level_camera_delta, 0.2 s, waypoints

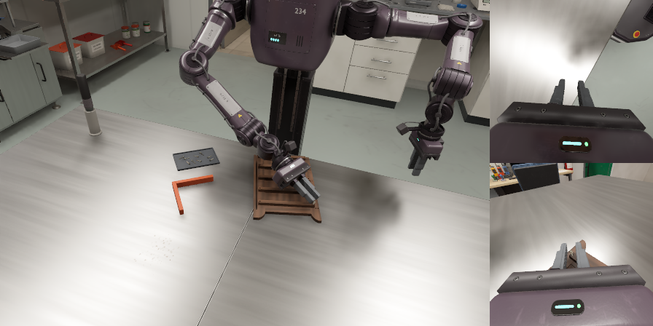R 231 686 753, 64 37 -67, -72 0 -69, 16. L 558 642 850, 0 100 -1, 3 1 100, 24. Base. Camera 1490, 3 60 80, 100 -4 0

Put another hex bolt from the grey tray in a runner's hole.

R494488505500500500500 L500500500 B500500500
